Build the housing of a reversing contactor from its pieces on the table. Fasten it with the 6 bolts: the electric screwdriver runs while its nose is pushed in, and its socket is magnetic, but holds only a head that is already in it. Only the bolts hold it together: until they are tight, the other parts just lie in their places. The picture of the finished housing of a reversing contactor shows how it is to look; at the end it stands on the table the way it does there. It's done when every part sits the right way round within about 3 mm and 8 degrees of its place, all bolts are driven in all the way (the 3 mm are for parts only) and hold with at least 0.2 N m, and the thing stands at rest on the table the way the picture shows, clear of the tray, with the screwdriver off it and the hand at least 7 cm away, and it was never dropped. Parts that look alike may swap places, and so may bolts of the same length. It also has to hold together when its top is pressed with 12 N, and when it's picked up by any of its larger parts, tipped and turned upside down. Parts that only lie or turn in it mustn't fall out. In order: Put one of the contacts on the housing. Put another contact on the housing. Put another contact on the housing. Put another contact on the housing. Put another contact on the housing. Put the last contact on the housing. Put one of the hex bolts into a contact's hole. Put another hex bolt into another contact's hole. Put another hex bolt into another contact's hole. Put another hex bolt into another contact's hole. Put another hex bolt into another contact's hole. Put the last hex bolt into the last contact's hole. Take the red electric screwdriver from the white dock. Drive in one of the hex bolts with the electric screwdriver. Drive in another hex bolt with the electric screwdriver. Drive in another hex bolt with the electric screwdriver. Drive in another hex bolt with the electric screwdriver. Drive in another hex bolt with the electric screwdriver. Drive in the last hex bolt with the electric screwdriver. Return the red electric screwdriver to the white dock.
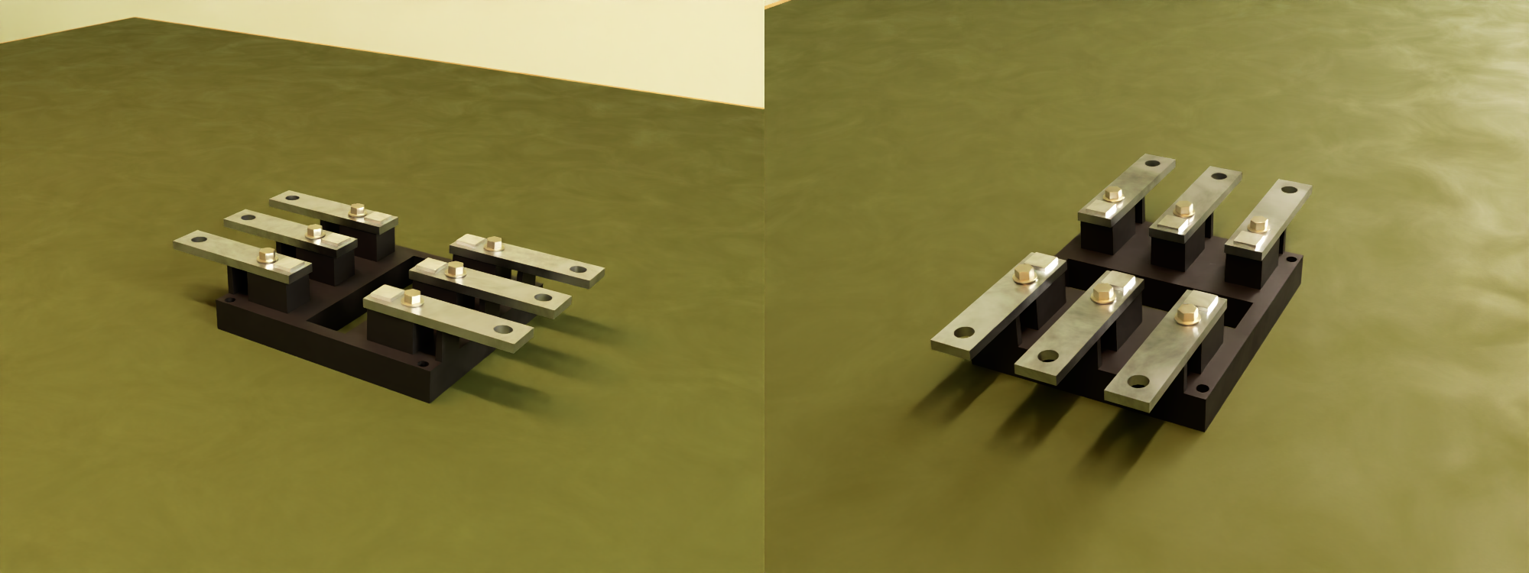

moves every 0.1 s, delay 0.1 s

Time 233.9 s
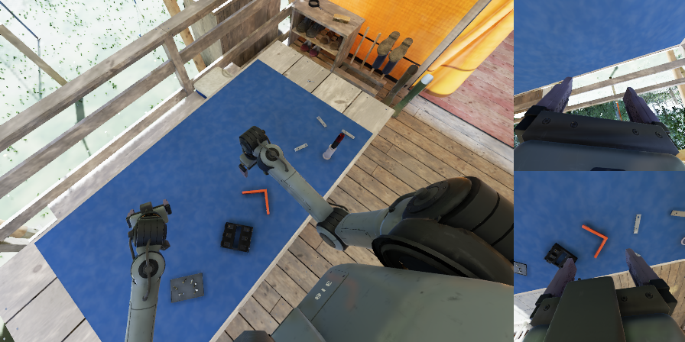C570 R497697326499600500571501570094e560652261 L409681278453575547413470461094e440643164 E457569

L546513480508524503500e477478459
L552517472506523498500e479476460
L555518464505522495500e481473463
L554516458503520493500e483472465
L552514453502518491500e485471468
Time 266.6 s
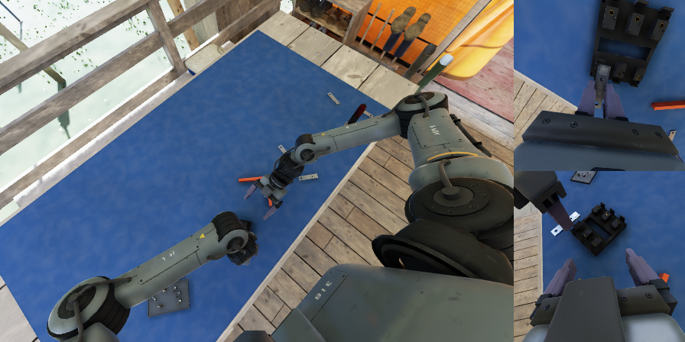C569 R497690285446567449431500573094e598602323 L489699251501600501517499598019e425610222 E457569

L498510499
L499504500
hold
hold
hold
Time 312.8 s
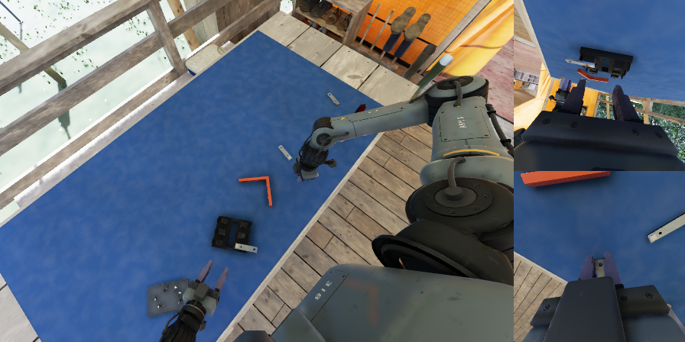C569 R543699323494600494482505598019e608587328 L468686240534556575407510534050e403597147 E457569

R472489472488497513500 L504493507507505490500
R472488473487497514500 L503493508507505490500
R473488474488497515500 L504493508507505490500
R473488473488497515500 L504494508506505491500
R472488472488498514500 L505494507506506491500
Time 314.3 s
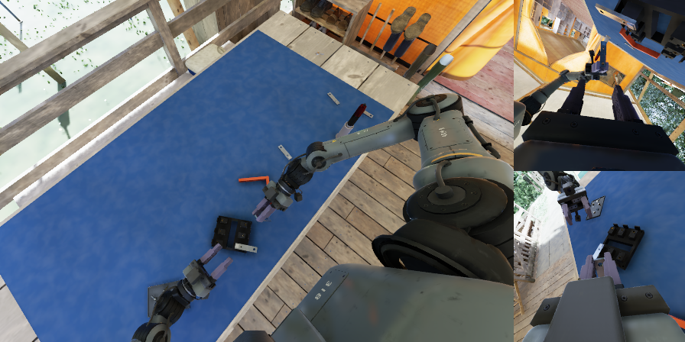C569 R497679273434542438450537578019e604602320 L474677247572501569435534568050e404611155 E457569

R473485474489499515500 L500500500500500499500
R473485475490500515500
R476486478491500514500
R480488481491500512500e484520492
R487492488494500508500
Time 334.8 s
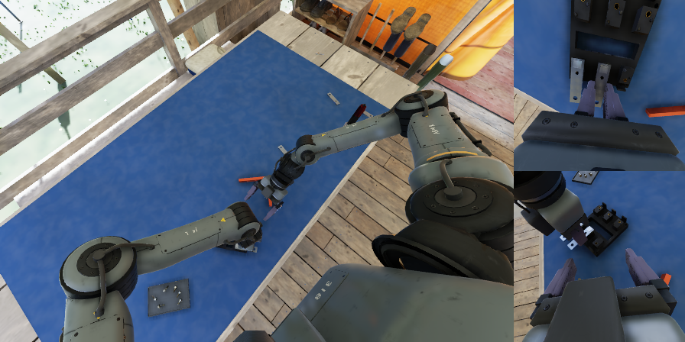C569 R498688288446566448431500572093e598598329 L492702265499600501518500598019e435592243 E457569

L500502500
L500502500
L500501500
L501501500
hold
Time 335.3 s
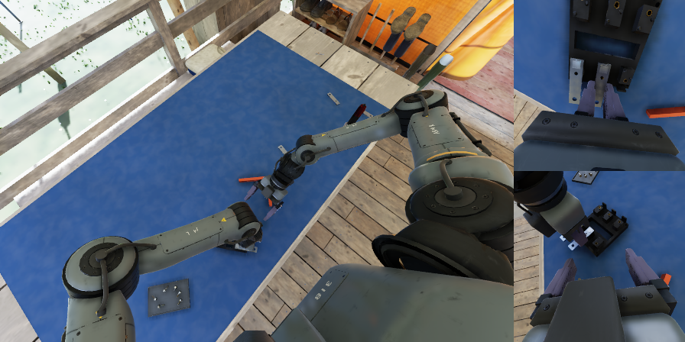C569 R498688288446566448431500572093e598598329 L492703265499600501517500598019e436592243 E457569

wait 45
L501501500500500500514
L501501500500500500512
hold
L500501500500500499500
hold
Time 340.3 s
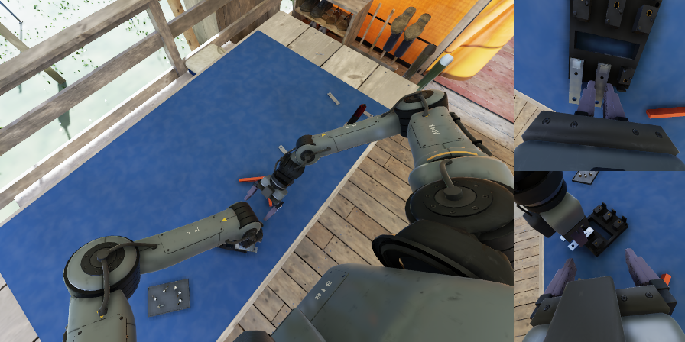C569 R498688288446566448431500572093e598598329 L492703265499600501517500598026e436592243 E457569

hold
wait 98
L500499500
L500496500
L500488500
L500480501
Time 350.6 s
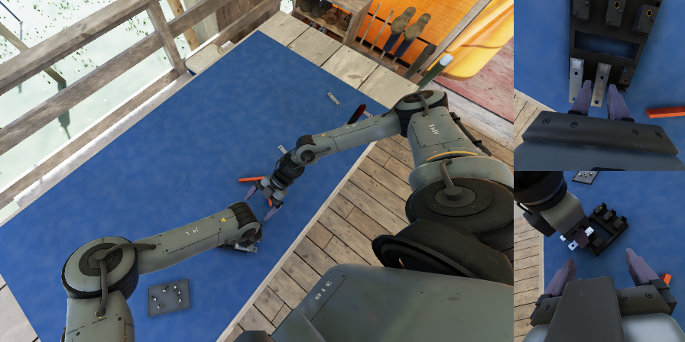C569 R498688288446566448431500572093e598598329 L492703265499600501517500598031e436592243 E457569

L499477501
L499477500
L500484499
L501492500
hold
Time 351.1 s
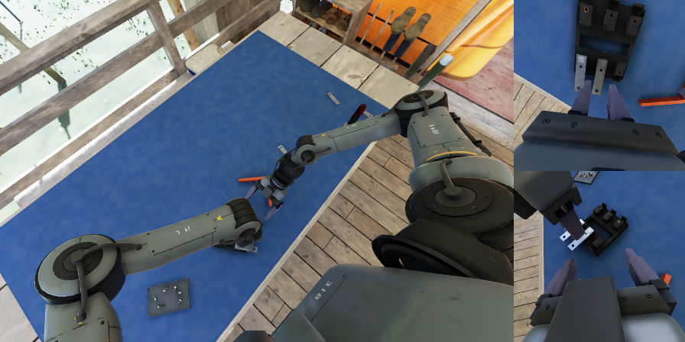C569 R498688288446566448431500572093e598598329 L492692265499600501517499598031e433586244 E457569

L500499500
hold
hold
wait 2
B504500500
B512500502
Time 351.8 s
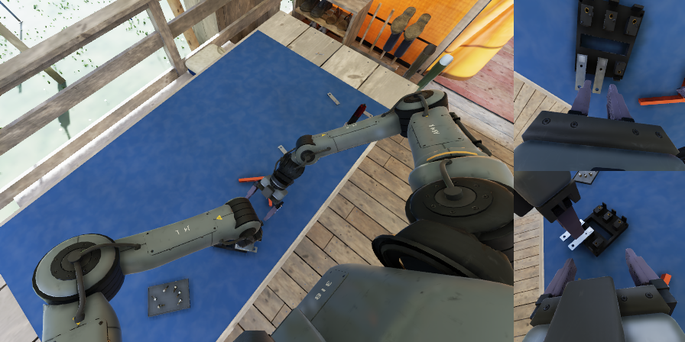C569 R498688288446566448431500572093e598598329 L492691265499600501517500598031e432585244 E457569

L499500502 B523500503
B533501504
B542501506
B550501507
B557501507
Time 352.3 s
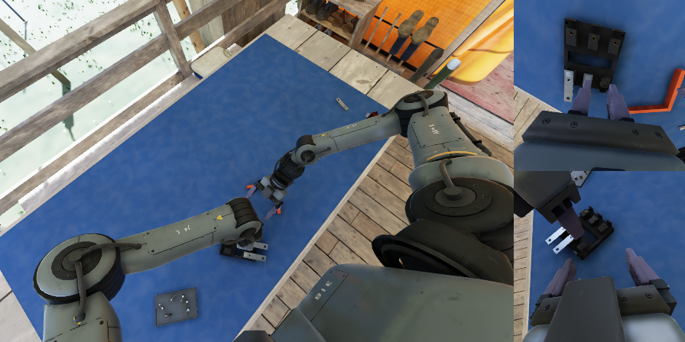C569 R497692286446566448430500572093e597603328 L491696263499600501517500599031e432590242 E457569

B562501508
B565501509
B565502509
B564502509
B562501508
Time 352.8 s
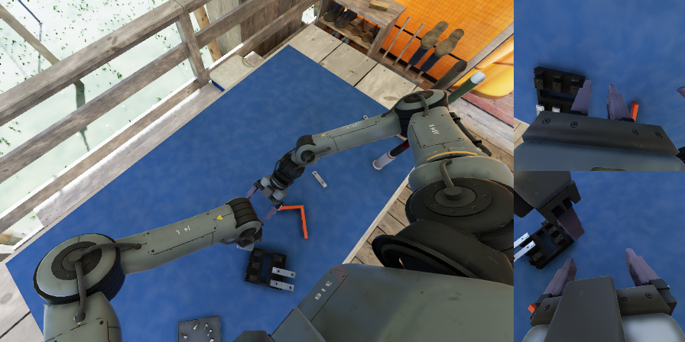C569 R497691288446566448431500572093e597602328 L490695265499600501518499598031e431589243 E457569

B558501507
B552501507
B545501506
B536500505
B526500504
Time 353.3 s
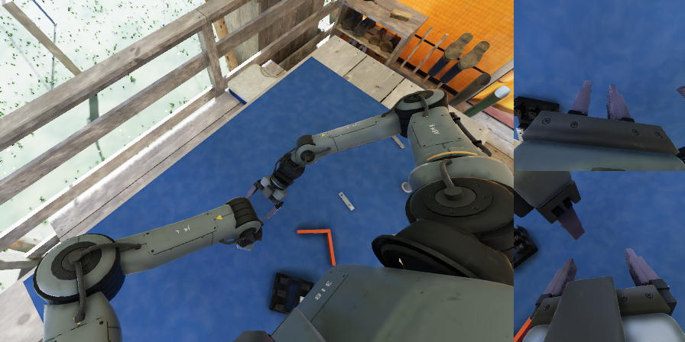C569 R500695286446566447430500572093e600606327 L494699263499600501517499599031e435593241 E457569

B515500502
B506500501
hold
L501500499
hold
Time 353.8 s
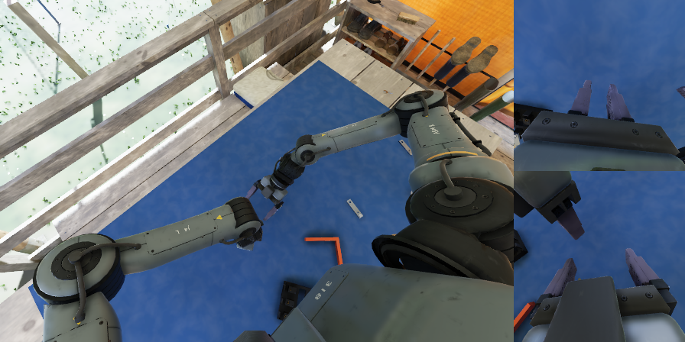C569 R492692285446566448431501572093e592602325 L486695262499600501518500598031e426589241 E457569

hold
hold
hold
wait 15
R502500501500500500473
R504499502500501499500 L499499499
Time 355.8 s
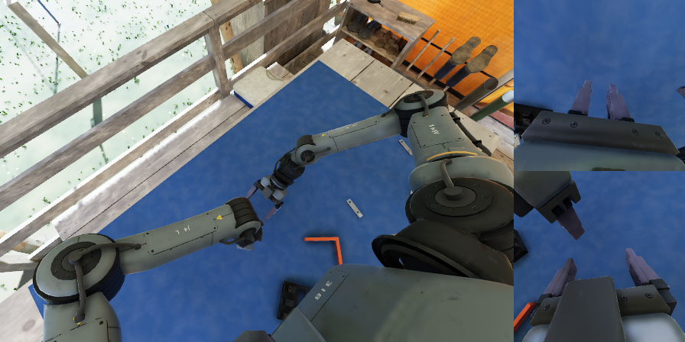C569 R492692285446566448431500572093e592602325 L486695262499600501518500598031e426589241 E457569

R515497506499503496466 L495496498501500501500
R530495511498506492500 L488493497
R542494516497509490500 L483489495502500502500
R548493520497510489500 L478483493504500503500
R549493521497511488500 L474480491504500504500
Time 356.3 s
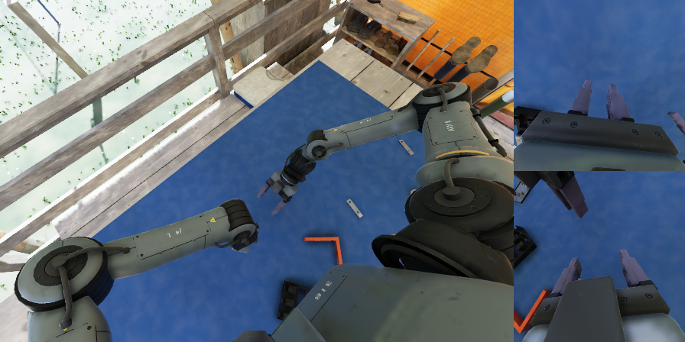C569 R504690290449570451438509578067e600594324 L481692260497600503518498598031e422586239 E457569

R547494521497511488500 L470480490504500504500
R548493521497511488500 L469481491504500504500
R548491522497512489500 L469481490504500504500
R550490522498512489500 L470480490504500504500e481478485
R552491520498512489500 L470480490504500504500
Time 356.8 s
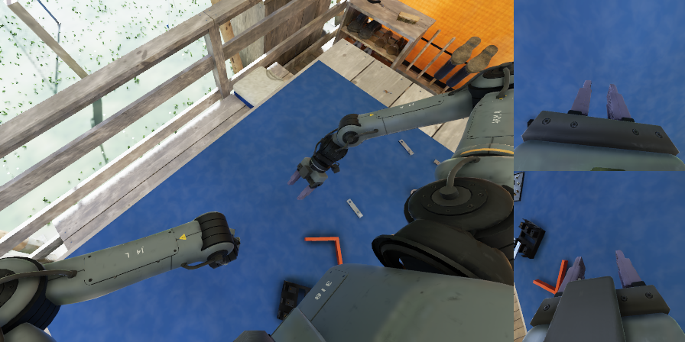C569 R531685302455579458461525588059e614576319 L465681255490599511518491598031e410576231 E457569

R552491520498512489500 L470480490504500505500
R550491521499512489500 L470479490504500505500
R549493521499513490500 L471480490504500504500
R550494521499513490500 L470480489504500504500
R551494520499513490500 L471479489504500504500e485479475
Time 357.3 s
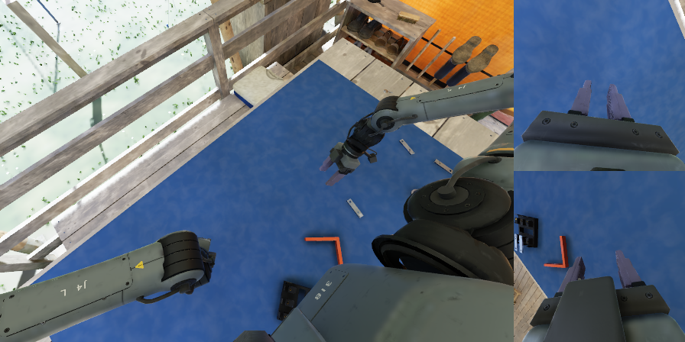C569 R566682312463586466490533594059e629560310 L454670249482597519520484597031e406566219 E457569

R551493522500514490500e507482488 L473478490504500504500
R551493522500514490500 L472479492504500504500
R550494521500513491500 L471480491504500504500
R550493521500514491500 L471480491504500504500
R550491520501514491500 L473480492504500504500
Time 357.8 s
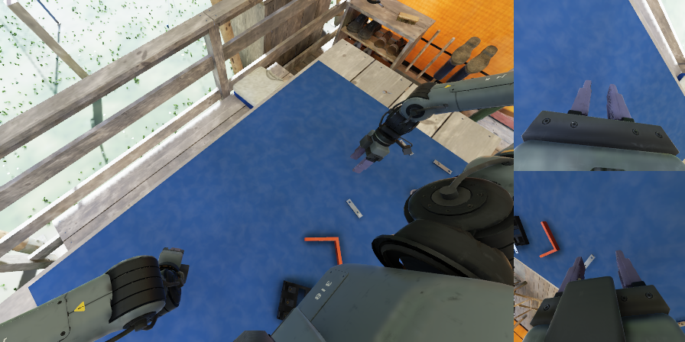C569 R588677326471592473520533592059e626549305 L432657244475593527521478595031e391555203 E457569

R551491521501514491500 L476482493503500504500
R551491522501514492500 L481486494503500503500
R551490522502515492500 L487491496502500502500
R550488522502515492500 L493495497
R550487523502514493500 L497498499
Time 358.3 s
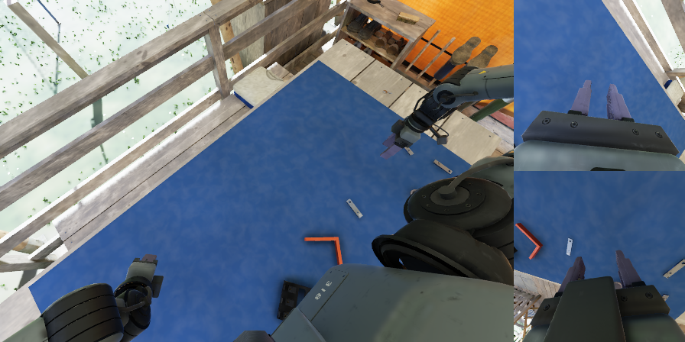C569 R616672338480596482550526583059e627544302 L421649240470590533522473594031e387550185 E457569

R551489523503514493500
R552490522503515493500
R551489521503515493500
R550489520504515493500
R551490520504515493500
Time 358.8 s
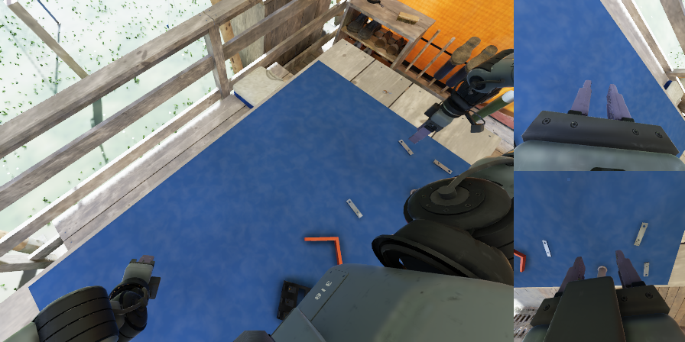C569 R645666350489599491574514566059e627545302 L420648240470590532522474594031e387550184 E457569

R549492519504514494500
R544492517504513495500
R533494513503510496500
R518497508502506498500
R506500504501503499500
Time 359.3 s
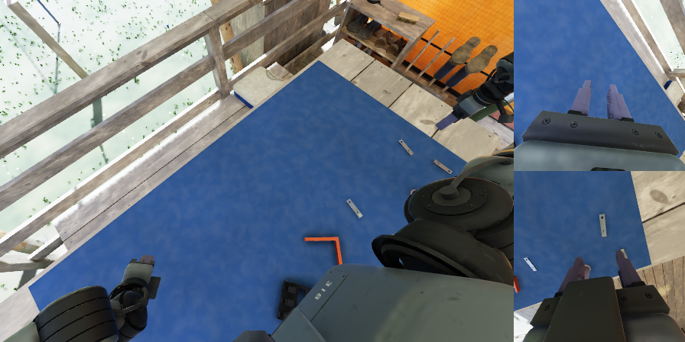C569 R670661360498600499589502545059e626553306 L420648240470590532522474594031e387550184 E457569

hold
R500500500
hold
hold
hold
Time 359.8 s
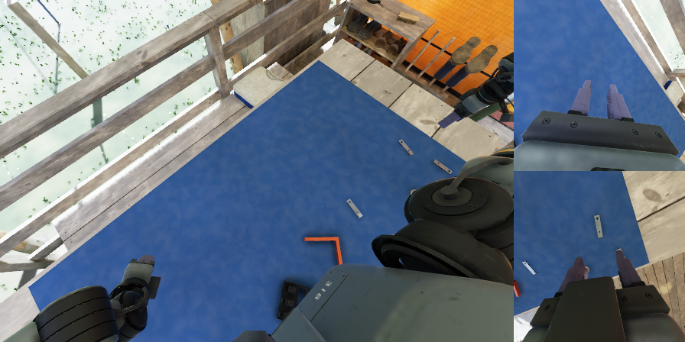C569 R671661361499600500590501543059e626554306 L420648240470590532522474594031e387550184 E457569

R500502500 L500502500
R500507500e501508499 L500507500
R500513500 L500513500
R500519500e500519499 L500518500
R500523500e500525498 L500523500e502522501
R499529500e500529498 L501528499e502528500
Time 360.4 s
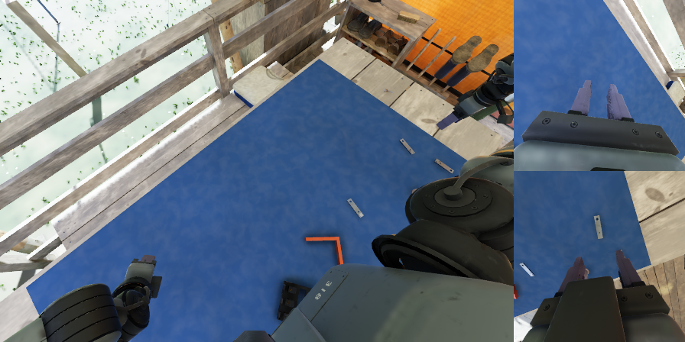C569 R678666359499600500591501542059e632559305 L426654239470590533523474594031e392555184 E457569

R500530499e499530499 L500530500e502530500
R500532500e499533499 L500533501e503533500
R501533500e498534498 L500534500e503534499
R500533500e498533498 L500533500e504534498
R500532500e498532498 L500531500e504532498
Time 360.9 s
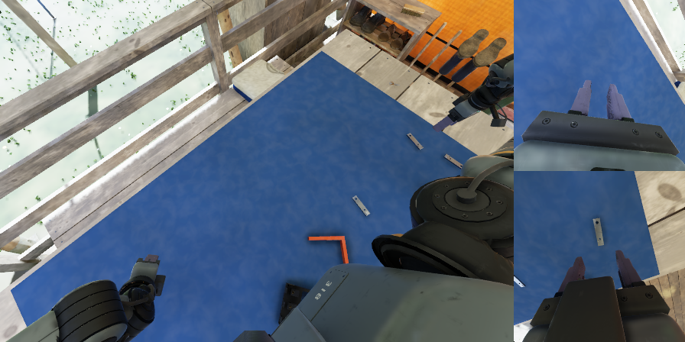C569 R678670360499600500590501543059e633564306 L426658240470590532523474594031e392559185 E457569

R500529500e498529497 L500528500e505529499
R500525500e498525497 L500525500e506526499
R500520500e498520497 L500520500e506521499
R500515500e498514497 L500515500e506515499
R501509500 L500509500e506510499
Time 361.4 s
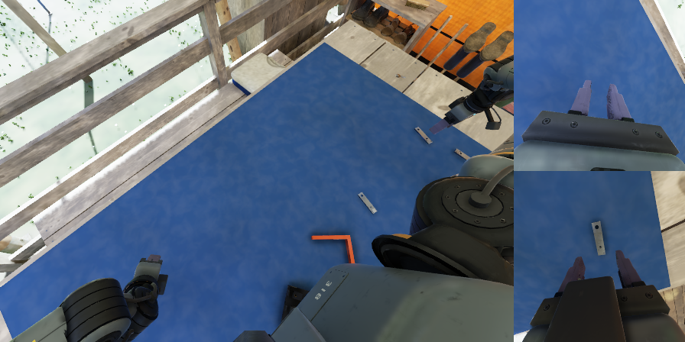C569 R678671361499600500591501542059e634564307 L426658241470590533523474594031e392559186 E457569

Re498503498 Le505504499
hold
hold
hold
hold
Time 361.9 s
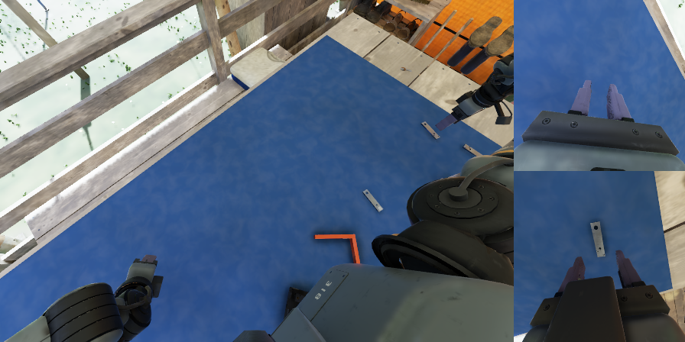C569 R679662362499600500590501544059e634555307 L428649240469590532522473594031e395550183 E457569

hold
hold
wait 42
R499502502500500500485
R497505505
R495510511500500500478
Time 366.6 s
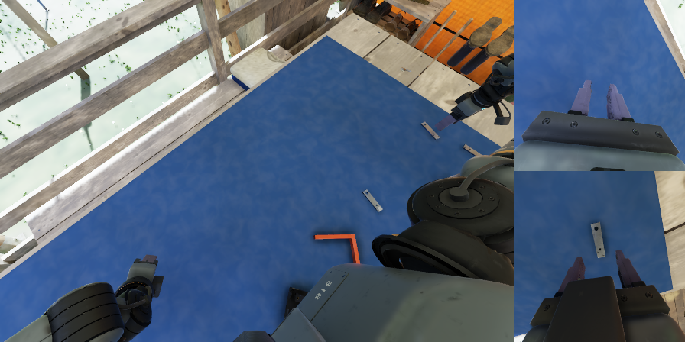C569 R679663363499600500590501544059e634556308 L428650239469590532522474594031e395551183 E457569

R492518518
R490523521
R490522520
R493520515500501499500
R498517507
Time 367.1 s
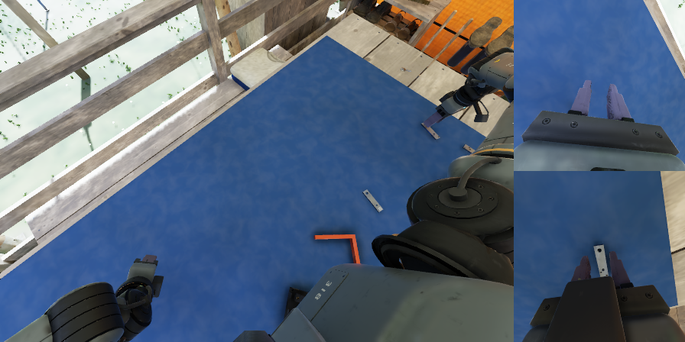C569 R674672372499600500590501544037e628568316 L428650239469590532522474594031e395551184 E457569

R500513501
R500509500
R500505501
hold
hold
